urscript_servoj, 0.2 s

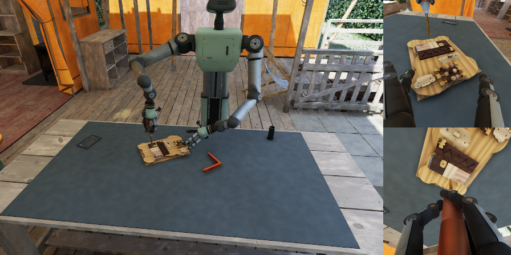R joints 52 62 -60 97 -84 -26 59, 504 -410 189, 11 -10 -99, 50 86 -3, 27, tips 0 -14 143, 23 -5 145, 0 31 146, -23 0 146. L joints 17 8 -43 71 -52 -4 92, 420 -176 88, 0 -91 -42, -100 0 0, 126, tips 0 76 145, 23 -102 130, 0 -74 147, -23 -102 129. Torso joints 866. Base. Camera 1778 -30 987, -85 -7 -52, -9 100 0
servoj([0.9005, 1.0799, -1.0449, 1.6990, -1.4694, -0.4487, 1.0349]) # right
rq_move(201) # right
set_thumb([0.000, -0.014, 0.143]) # right
set_index([0.023, -0.005, 0.145]) # right
set_middle([0.000, 0.031, 0.146]) # right
set_ring([-0.023, 0.000, 0.146]) # right
servoj([0.3031, 0.1421, -0.7492, 1.2375, -0.9030, -0.0720, 1.6095]) # left
rq_move(0) # left
set_thumb([0.000, 0.076, 0.145]) # left
set_index([0.023, -0.102, 0.130]) # left
set_middle([0.000, -0.074, 0.147]) # left
set_ring([-0.023, -0.102, 0.129]) # left
set_torso([0.866])
set_base([0.000, 0.000, 0.0000])

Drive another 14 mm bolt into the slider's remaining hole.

servoj([0.9002, 1.0827, -1.0433, 1.6994, -1.4681, -0.4457, 1.0322]) # right
rq_move(230) # right
set_thumb([0.000, 0.007, 0.133]) # right
set_middle([0.000, -0.002, 0.134]) # right
set_ring([-0.023, -0.002, 0.145]) # right
servoj([0.3036, 0.1407, -0.7500, 1.2365, -0.9022, -0.0733, 1.6092]) # left
set_index([0.023, -0.103, 0.128]) # left
set_base([0.003, 0.032, -0.0020])
